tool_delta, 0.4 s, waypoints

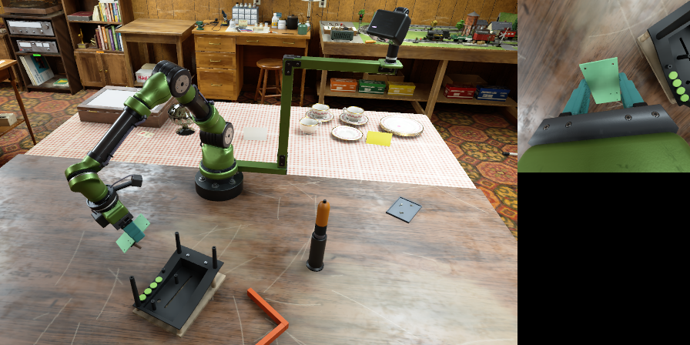R -319 660 720, 28 93 24, 65 0 -76, 53. Camera 1515, 1 55 84, 100 -2 0

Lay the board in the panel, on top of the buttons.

R504597491506459473497
